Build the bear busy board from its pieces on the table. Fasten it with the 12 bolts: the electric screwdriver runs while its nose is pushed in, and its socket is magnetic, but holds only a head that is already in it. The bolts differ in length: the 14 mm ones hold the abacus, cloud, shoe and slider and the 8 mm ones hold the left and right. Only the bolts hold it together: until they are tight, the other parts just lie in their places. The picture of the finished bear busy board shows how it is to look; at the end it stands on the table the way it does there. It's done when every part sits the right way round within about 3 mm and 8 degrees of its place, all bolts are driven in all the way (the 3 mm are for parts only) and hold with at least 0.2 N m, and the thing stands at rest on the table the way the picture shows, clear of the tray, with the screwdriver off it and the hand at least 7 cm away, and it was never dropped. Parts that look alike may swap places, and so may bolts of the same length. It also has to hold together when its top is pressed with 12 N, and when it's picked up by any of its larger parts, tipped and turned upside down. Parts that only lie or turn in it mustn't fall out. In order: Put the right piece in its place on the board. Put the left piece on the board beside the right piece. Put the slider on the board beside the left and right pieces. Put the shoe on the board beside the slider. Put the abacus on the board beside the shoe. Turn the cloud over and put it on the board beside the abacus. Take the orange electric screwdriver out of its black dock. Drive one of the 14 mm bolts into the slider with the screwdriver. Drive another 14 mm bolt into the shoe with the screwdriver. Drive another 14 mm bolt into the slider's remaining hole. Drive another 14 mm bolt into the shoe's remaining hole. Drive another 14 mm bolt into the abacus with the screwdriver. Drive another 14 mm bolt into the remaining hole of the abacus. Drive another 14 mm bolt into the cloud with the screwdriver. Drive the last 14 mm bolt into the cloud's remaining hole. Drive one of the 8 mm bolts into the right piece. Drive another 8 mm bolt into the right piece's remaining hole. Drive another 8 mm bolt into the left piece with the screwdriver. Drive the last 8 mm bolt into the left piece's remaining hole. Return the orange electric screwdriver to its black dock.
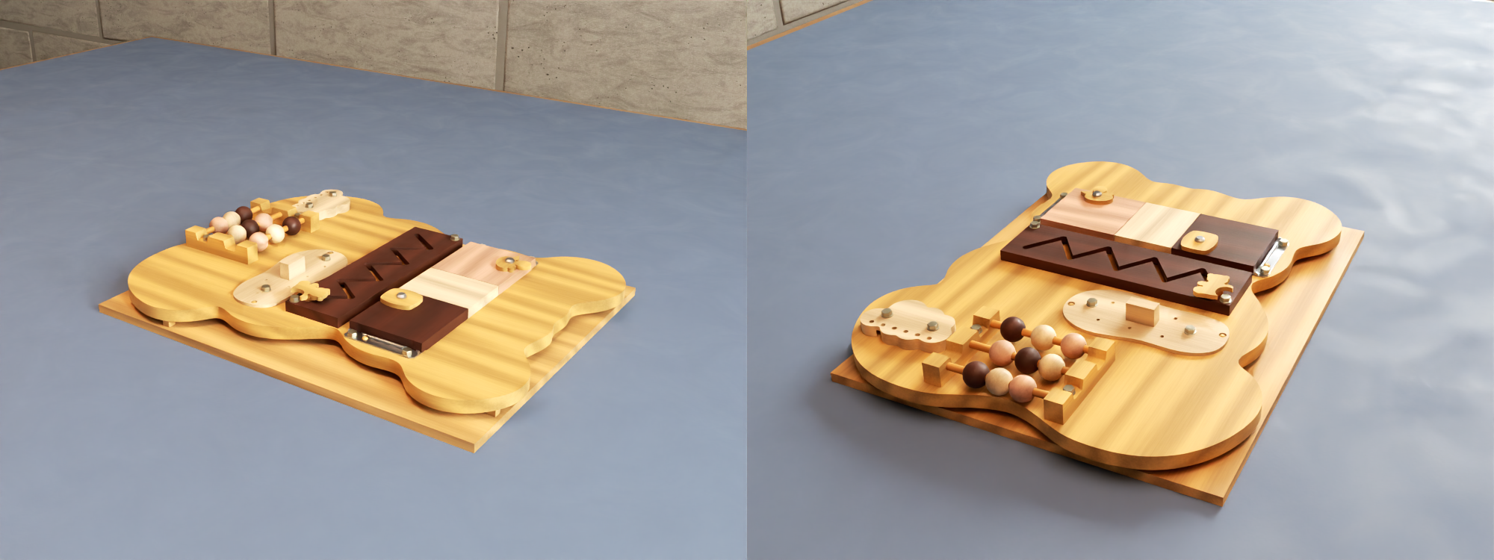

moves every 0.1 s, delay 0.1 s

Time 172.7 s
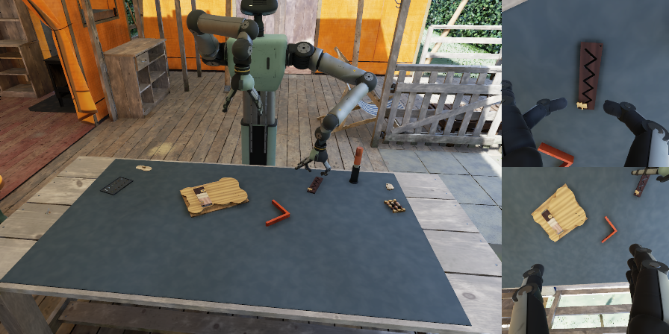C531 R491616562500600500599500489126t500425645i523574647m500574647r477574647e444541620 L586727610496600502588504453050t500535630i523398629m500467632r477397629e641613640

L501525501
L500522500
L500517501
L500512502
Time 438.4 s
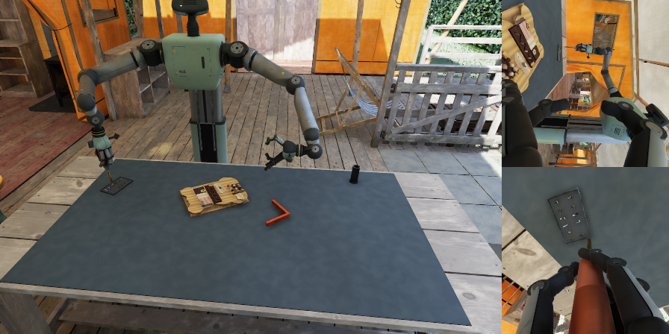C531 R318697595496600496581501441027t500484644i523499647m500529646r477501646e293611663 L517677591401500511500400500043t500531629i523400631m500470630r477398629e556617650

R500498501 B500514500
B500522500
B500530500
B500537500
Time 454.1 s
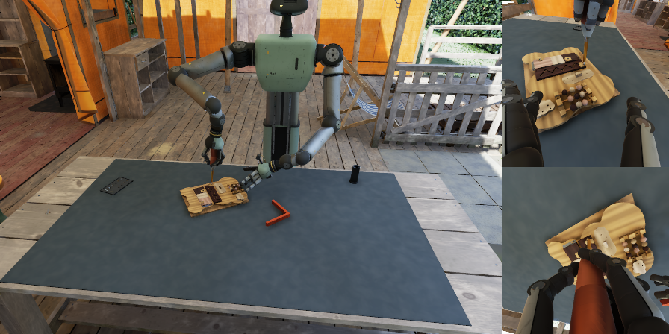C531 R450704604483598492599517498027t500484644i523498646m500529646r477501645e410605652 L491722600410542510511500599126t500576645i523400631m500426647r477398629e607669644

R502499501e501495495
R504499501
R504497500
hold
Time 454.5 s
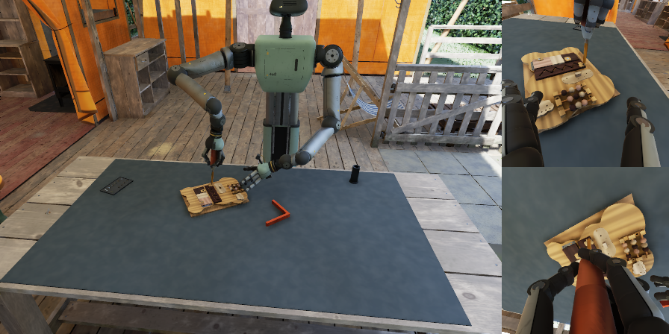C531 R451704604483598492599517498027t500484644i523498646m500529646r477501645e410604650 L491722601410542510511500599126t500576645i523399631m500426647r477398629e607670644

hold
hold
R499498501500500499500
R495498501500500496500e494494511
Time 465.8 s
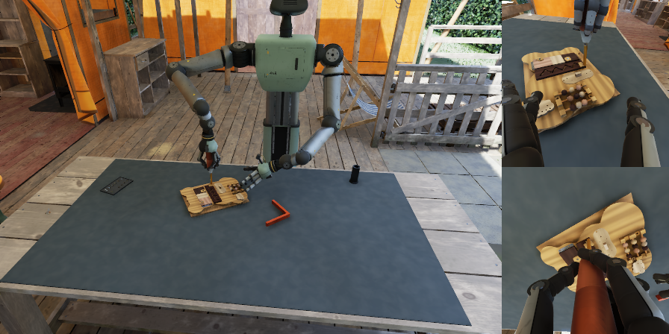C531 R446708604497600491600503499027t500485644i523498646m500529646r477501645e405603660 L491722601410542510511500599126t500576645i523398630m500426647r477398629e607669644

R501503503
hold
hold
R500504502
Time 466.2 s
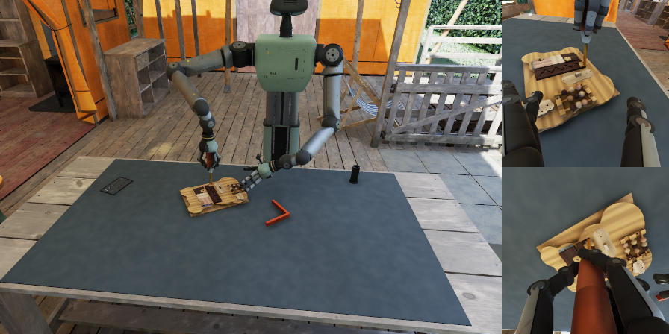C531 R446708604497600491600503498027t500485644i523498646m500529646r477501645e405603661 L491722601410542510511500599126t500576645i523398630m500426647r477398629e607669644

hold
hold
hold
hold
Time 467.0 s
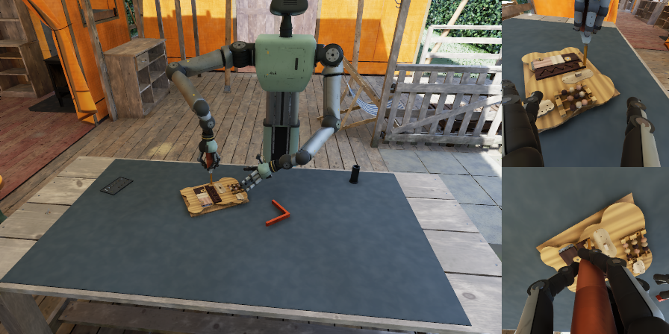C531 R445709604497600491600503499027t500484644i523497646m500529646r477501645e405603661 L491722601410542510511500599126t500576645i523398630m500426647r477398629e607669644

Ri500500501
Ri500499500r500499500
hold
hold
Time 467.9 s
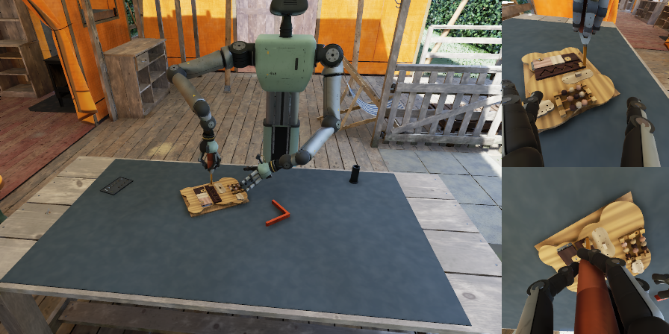C531 R447709603497600491600503500027t500484644i523497646m500529646r477500646e406611663 L491722601410542510511500599126t500576645i523398630m500426647r477398629e607669644

Rt500526486i500488492m500474495r500489493
hold
Rm500473494
Ri500495497m500472493r500492496
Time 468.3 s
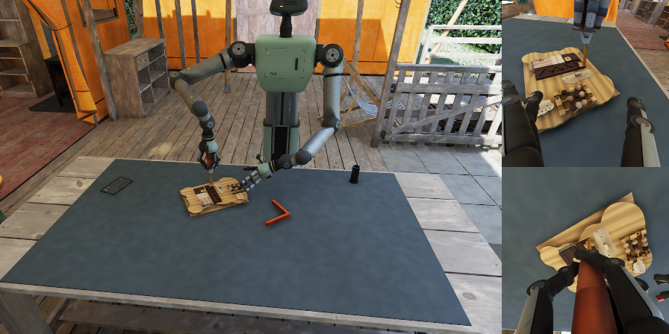C531 R446709604497600491600503499027t500484643i523492642m500529647r477498643e407617667 L492722601410542510511500599126t500576645i523398630m500426647r477398629e607669644

Ri500497499
Ri500498499
Ri500498499m500471492r500493496
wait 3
Ri500498499r500494497
hold
R501500502t500526486i500498500
R502497502
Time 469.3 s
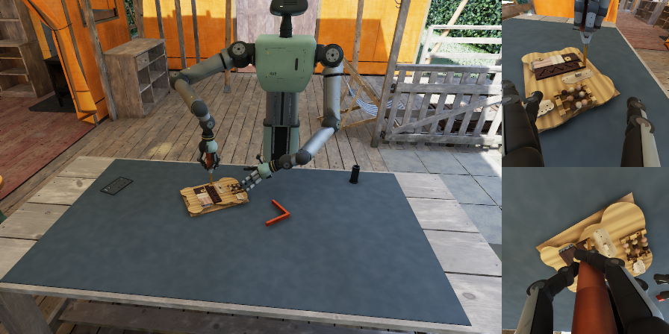C531 R446708604497600491600503499027t500485643i523493643m500529647r477498644e407617667 L491722601410542510511500599126t500576645i523398630m500426647r477398629e607669644

R504498505497500503500
R507500509493500506500
R509501514489500508500m500471491
R511503517487500509500
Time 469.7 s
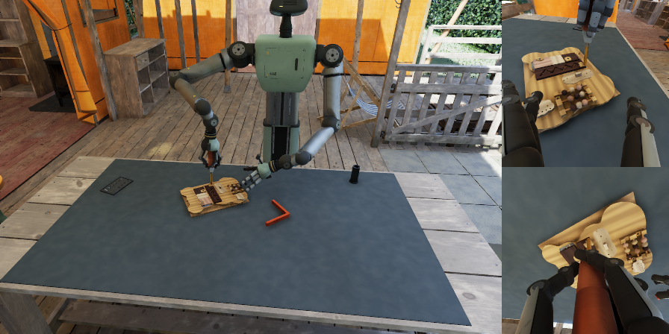C531 R448708607490598482599510498027t500485643i523493644m500529647r477498644e406616670 L491722600410542510511500599126t500576645i523398630m500426647r477398629e607669644

R512505518486500510500r500494497
R512506517486500510500
R511506516488500509500i500498499
R510505513490500508500
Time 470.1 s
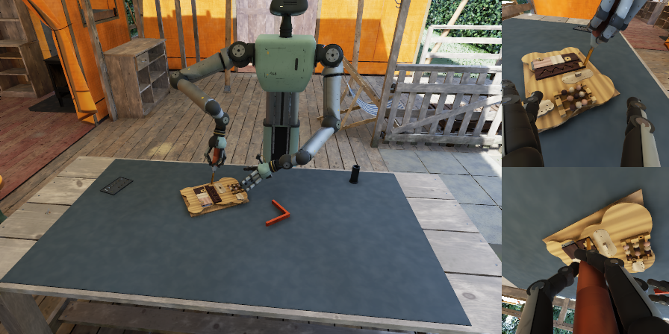C531 R452709613476590463597524495027t500485643i523493644m500529647r477498644e406618676 L492722601410542510511500599126t500576645i523398630m500426647r477398629e607669644

R506501508494500505500m500470491
R502495504i500499499r500495498
R501488502
R502479501
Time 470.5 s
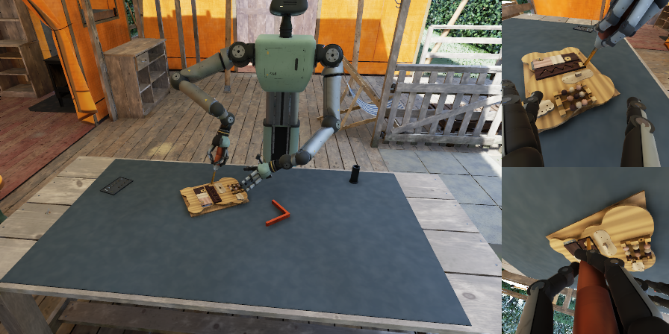C531 R453707614472586458596527493027t500485643i523494644m500530647r477499644e406619677 L491722600410542510511500599126t500576645i523398630m500426647r477398629e607669644

R502476501r500494497
R501477500m500470490e503501484
R500484499
Ri500499500
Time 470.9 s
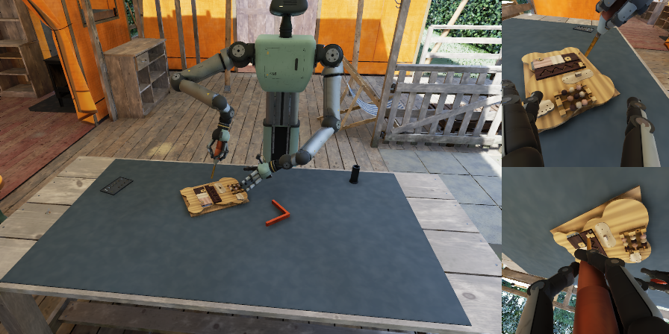C531 R454699614473586458596527493027t500485643i523494644m500530647r477499644e407620672 L492722601410542510511500599126t500576645i523398630m500426647r477398629e607669644

hold
hold
Rm500469490
hold
R502498501r500495498
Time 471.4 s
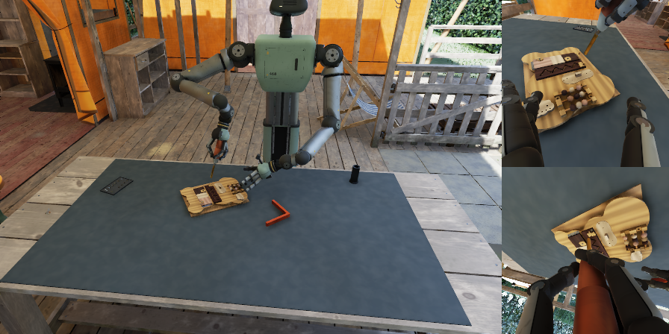C531 R453699614472587458596527493027t500485643i523494644m500530647r477499644e407620672 L491722601410542510511500599126t500576645i523398630m500426647r477398629e607669644

hold
Ri500499500
Rr500495497
hold
Rm500469489
hold
Rr500496498
Ri500500499
hold
hold
Ri500500501
Ri500501501
hold
hold
Rr500496499
hold
hold
hold
hold
Rm500468488
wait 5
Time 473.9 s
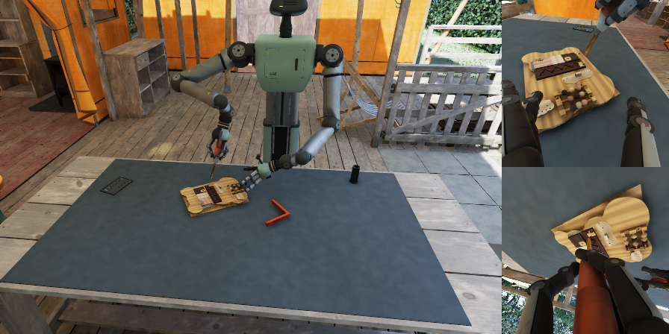C531 R453699614472587458596527493027t500485643i523495645m500530646r477499645e407620672 L491722600410542510511500599126t500576645i523398630m500426647r477398629e607669644

Ri500501501
hold
hold
hold
hold
Rr500496498
hold
hold
hold
hold
hold
hold
hold
Rm500468487r500497498
Ri500502500
Rt500525486
Ri500502501
Rr500497499
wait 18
Ri500502501
hold
hold
hold
hold
Rr500498499 B500499500
B500494500
B500486500
B500477500
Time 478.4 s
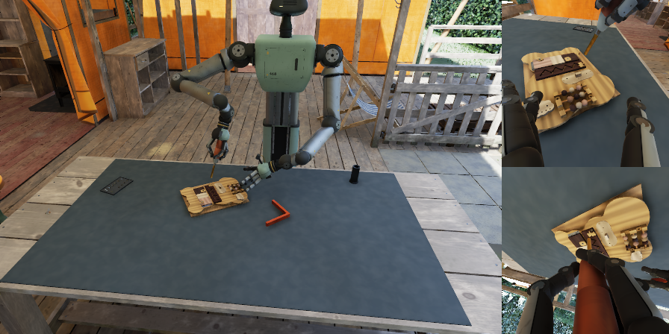C531 R452699614472586458596528493027t500485643i523495645m500530646r477500645e404620672 L490722601410542510511500599126t500576645i523398630m500426647r477398629e604669644

B500470500
B500463500
B500458500
B500452500
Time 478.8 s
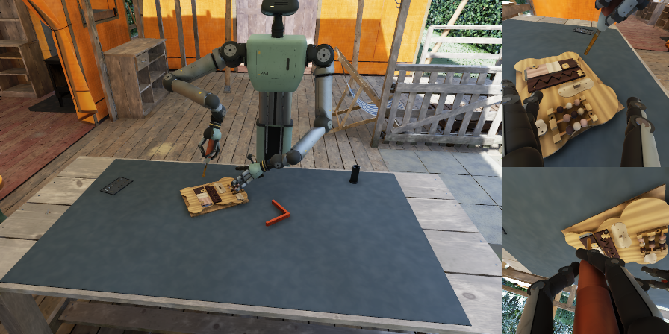C531 R438699616472586458596528493027t500485643i523495645m500530646r477500645e389620674 L476722602410542510511500599126t500576645i523398630m500426647r477398629e589669646

Ri500503501 B499447500
B499443500
B500440500
B500437500
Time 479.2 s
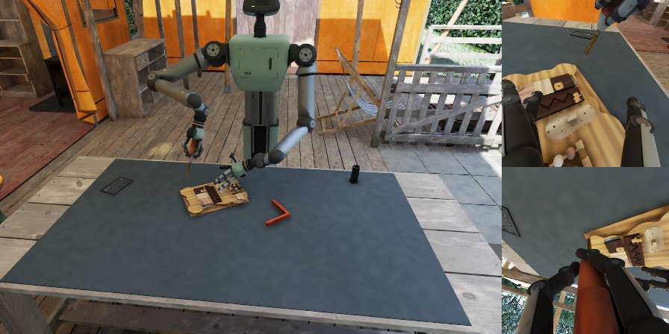C531 R414699619472586458596528493027t500485643i523495645m500530646r477500645e364620677 L452722605410542510511500599126t500576645i523398630m500426647r477398629e564669649

B500437500
B500436499
B500436499
B500439500
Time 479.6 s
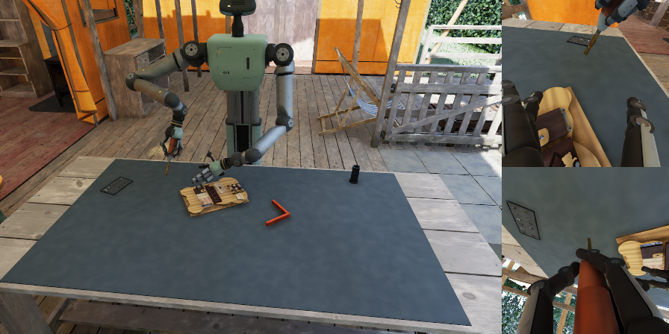C531 R385699622472587458596527493027t500485643i523496645m500530646r477500645e336620680 L423722608410542510511500599126t500576645i523398630m500426647r477398629e535669652

Ri500503502 B500441500
B499444500
B499448500
Ri500502501 B500454500
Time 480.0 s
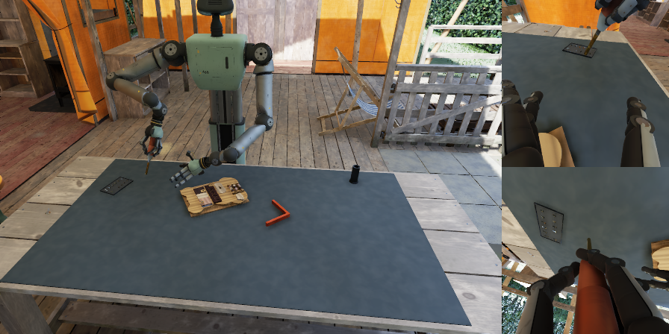C531 R359699625472587458596527493027t500485643i523496646m500530646r477500645e311620683 L398722611410542510511500599126t500576645i523398630m500426647r477398629e511669655

B500460500
B500466500
B500473500
B500481500
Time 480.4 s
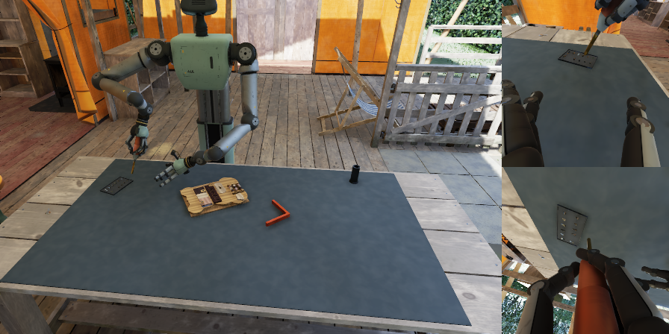C531 R343699627472587458596527493027t500485643i523496645m500530646r477500645e296620684 L381722613410542510511500599126t500576645i523398630m500426647r477398629e495669657

B500488500
hold
hold
hold
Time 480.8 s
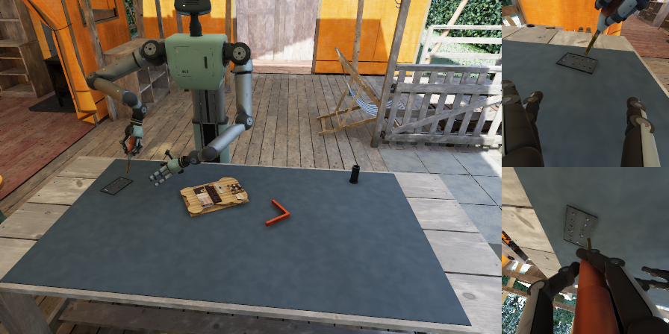C531 R338699627472587458596527493027t500485643i523496645m500530646r477500645e293620685 L376722614410542510511500599126t500576645i523398630m500426647r477398629e492669657

hold
hold
hold
hold
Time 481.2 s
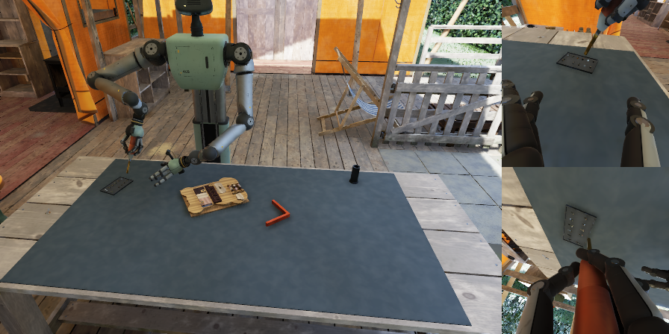C531 R339699627472587458596527493027t500485643i523496645m500530646r477500645e293620685 L377722614410542510511500599126t500576645i523398630m500426647r477398629e492669657

hold
Rr500498500
hold
hold
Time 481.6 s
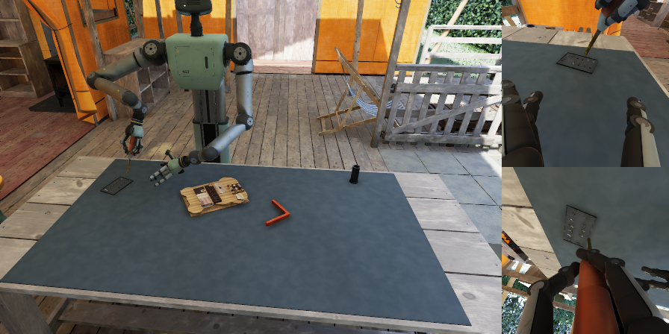C531 R339699627472587458596527493027t500485643i523496645m500530646r477500645e292620685 L377722614410542510511500599126t500576645i523398630m500426647r477398629e492669657

Rr500498499
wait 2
R501498501
R498498497502500499500
R493499492504500497500
R488499484507499495500
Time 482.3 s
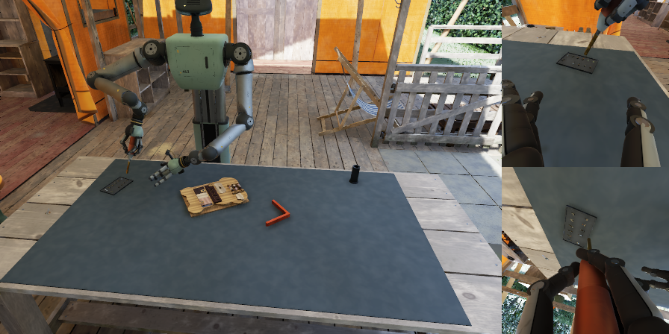C531 R338699626473588460596526494027t500485643i523496645m500530646r477500645e292618686 L377722614410542510511500599126t500576645i523398630m500426647r477398629e492669657

R484499476510498493500
R480498468513498490500
R477499464515497488500
R478502468514497489500t500524487
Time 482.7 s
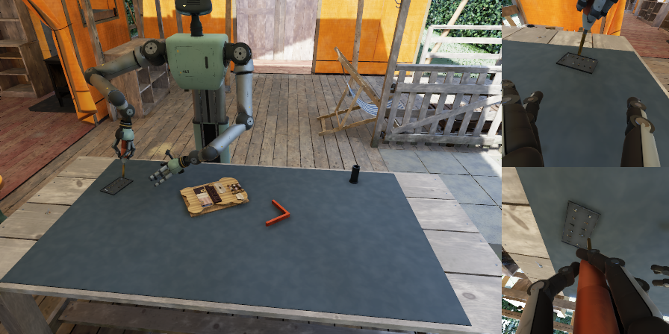C531 R329700614486596475599515500027t500485643i523496645m500530646r477500645e291614683 L377722614410542510511500599126t500576645i523398630m500426647r477398629e492669657

R482507476511498492500e506499477
R488509484507499495500
R493508490504500497500
R498507497
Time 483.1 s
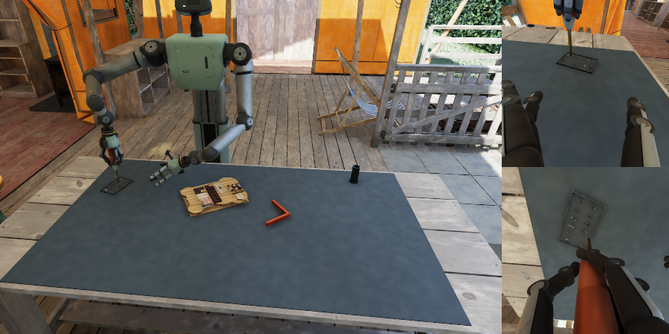C531 R322704605497599490600503504027t500485643i523496645m500530646r477500645e293615675 L377722613410542510511500599126t500576645i523398630m500426647r477398629e492670657

R500504500
R501502501
R501499501
hold
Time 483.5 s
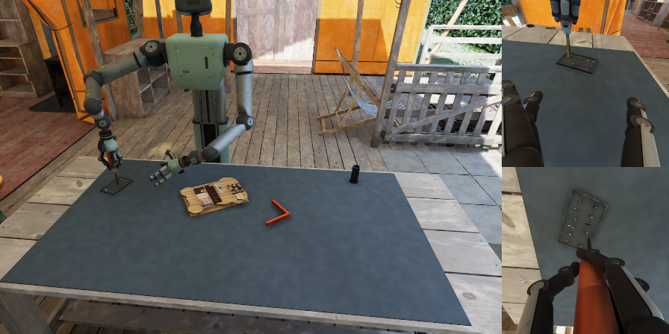C531 R322707604498600491600502504027t500485643i523496645m500530646r477500645e294616675 L377722614410542510511500599126t500576645i523398630m500426647r477398629e492670657

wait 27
Rm500468488
Rr500497499
hold
hold
hold
hold
R501500502
R500502504
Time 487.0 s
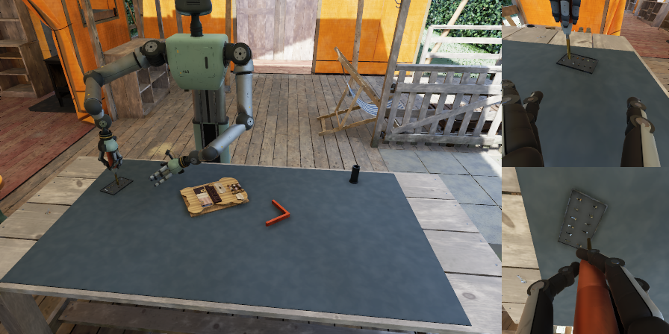C531 R322707604498600491600502504027t500485643i523496645m500530646r477500646e294616675 L377722614410542510511500599126t500576645i523398630m500426647r477398629e492670657

R499505507499500500500
R498508509
R498508509499500499500
R499506505
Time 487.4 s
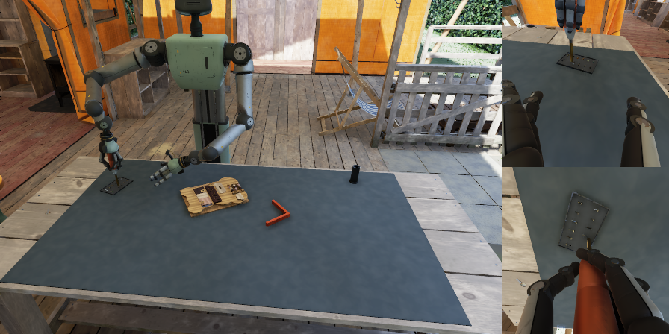C531 R320711607499599490600502503027t500485643i523496645m500530646r477500646e293616678 L377722614410542510511500599126t500576645i523398630m500426647r477398629e492670657

R500504502
hold
R502499500
hold
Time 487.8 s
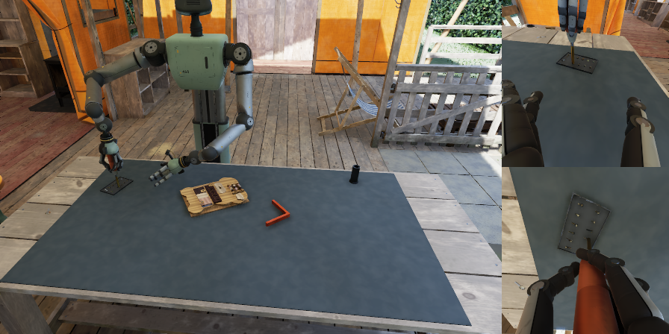C531 R320712607499599489600502504027t500485643i523496645m500530646r477500646e293617678 L377722614410542510511500599126t500576645i523398630m500426647r477398629e492669657

hold
hold
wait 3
R501499501500498500500
R501499501500493500500
